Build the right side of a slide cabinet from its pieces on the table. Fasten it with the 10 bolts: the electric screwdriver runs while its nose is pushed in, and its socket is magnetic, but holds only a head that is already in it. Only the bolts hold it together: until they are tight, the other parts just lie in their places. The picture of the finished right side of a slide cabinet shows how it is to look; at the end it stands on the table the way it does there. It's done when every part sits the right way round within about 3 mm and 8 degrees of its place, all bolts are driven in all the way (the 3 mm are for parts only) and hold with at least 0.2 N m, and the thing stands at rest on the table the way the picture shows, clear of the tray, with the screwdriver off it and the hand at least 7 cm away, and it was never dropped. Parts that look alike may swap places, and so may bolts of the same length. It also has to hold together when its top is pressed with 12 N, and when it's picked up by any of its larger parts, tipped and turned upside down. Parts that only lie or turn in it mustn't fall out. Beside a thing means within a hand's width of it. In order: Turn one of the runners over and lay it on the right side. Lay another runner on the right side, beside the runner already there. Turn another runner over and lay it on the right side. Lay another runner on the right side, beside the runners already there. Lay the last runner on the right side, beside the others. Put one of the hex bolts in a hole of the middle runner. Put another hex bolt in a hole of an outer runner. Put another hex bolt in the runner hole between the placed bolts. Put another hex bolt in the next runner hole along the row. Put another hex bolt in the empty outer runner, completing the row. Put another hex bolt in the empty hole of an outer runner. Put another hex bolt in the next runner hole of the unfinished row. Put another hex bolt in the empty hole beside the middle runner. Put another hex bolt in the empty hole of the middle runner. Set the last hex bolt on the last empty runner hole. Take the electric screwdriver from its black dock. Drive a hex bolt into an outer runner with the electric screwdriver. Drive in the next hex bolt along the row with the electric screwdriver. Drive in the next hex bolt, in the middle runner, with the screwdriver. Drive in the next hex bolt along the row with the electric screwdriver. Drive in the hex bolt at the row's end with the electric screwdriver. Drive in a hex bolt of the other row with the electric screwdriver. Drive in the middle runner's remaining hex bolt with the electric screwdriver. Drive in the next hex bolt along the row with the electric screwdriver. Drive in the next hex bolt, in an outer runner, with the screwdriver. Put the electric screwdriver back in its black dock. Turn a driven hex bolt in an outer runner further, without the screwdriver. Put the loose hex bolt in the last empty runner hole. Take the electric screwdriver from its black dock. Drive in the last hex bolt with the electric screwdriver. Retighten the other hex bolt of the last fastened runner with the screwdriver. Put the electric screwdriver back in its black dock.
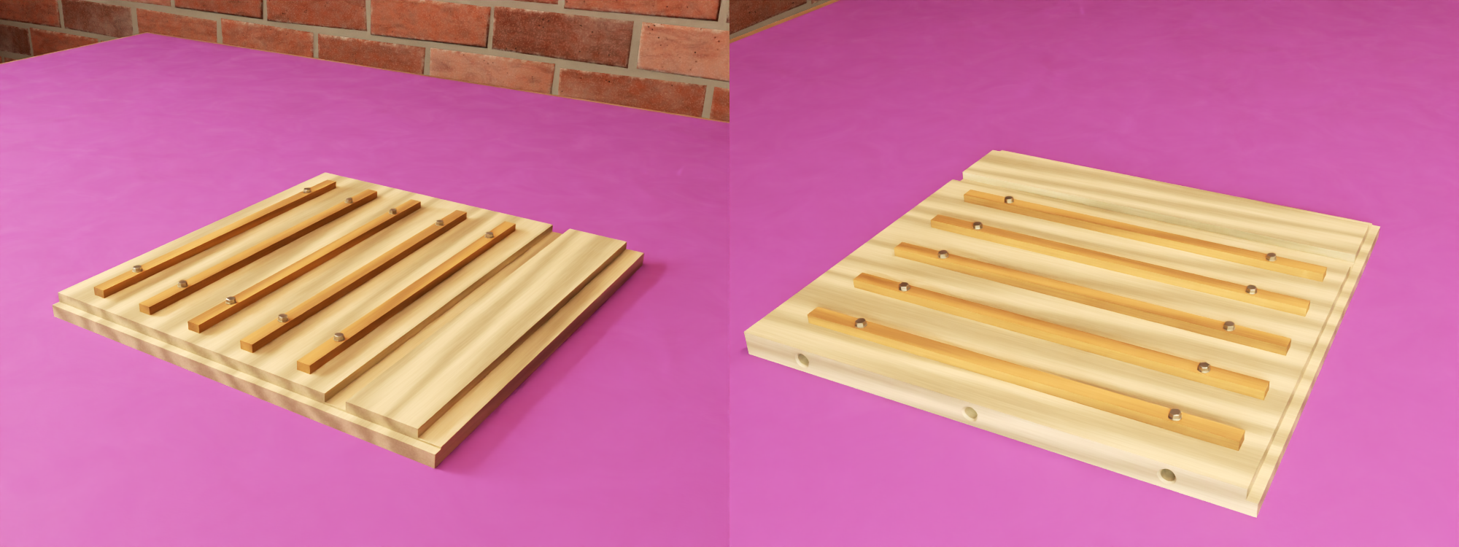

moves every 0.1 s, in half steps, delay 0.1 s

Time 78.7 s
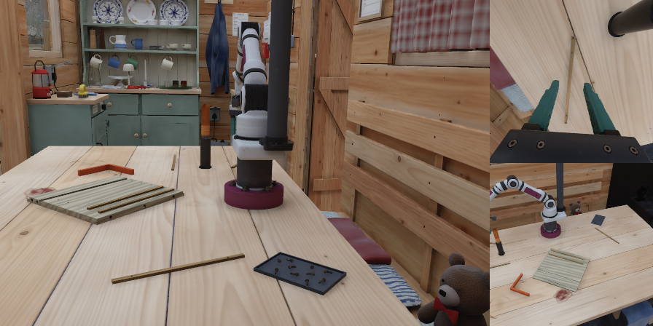C512 R497574679500600499406500534044

R500530500
R502548499
R502560499
R502564499
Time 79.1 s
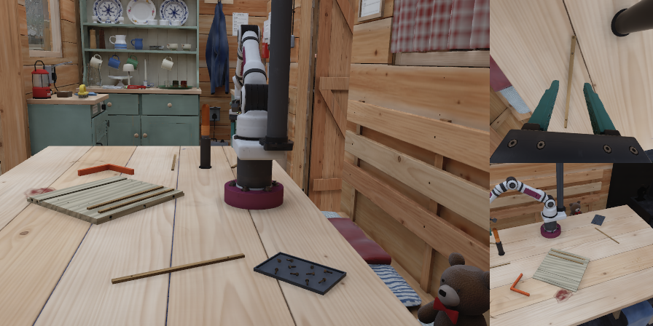C512 R497582679500600498406501534044

R501558497
R501542497
R502526499
R501516502
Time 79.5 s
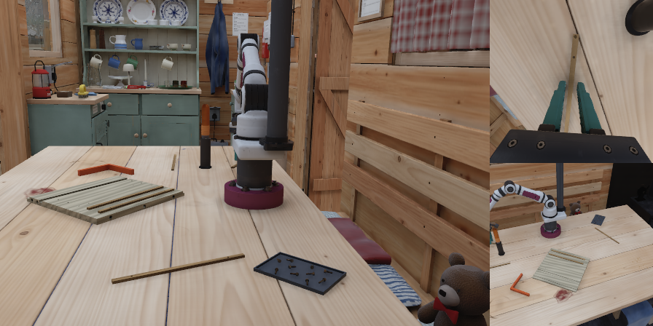C512 R498592679500600498406501534020

hold
R500504500
R500500500500500500480
R500500500
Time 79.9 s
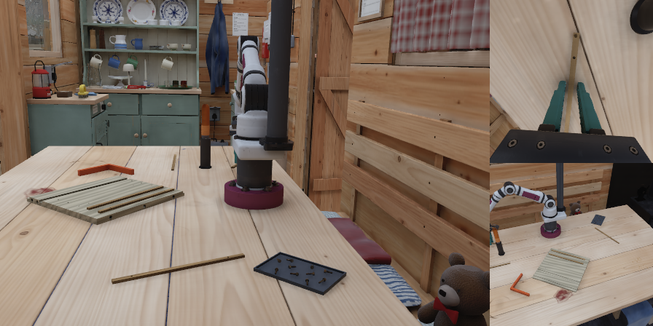C512 R498594679500600499406501534020

hold
hold
hold
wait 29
R500496500
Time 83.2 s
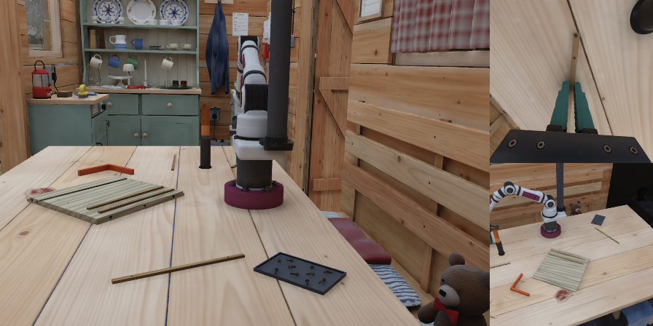C512 R498594679500600499406501534008

R500490500
R499476498502498499500
R500456496502494499500
R502436490503488497500
